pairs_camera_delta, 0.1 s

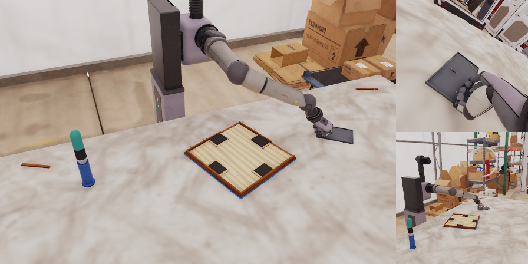R 524 9 1474, 2 60 80, 92 30 -25, 0, tips 15 34 89, 16 45 90, 5 38 53, -8 36 47. Base. Camera 914, 0 -79 -61

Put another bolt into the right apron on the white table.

position x=-1 y=-6 z=-4 grip=+1 thumb thumb_x=+1 thumb_y=+3 thumb_z=-1 index index_x=+0 index_y=-4 index_z=-2 middle middle_x=+0 middle_y=+0 middle_z=+0 ring ring_x=+0 ring_y=-1 ring_z=+1 | base forward=+0 left=+0 turn_left=+0.0
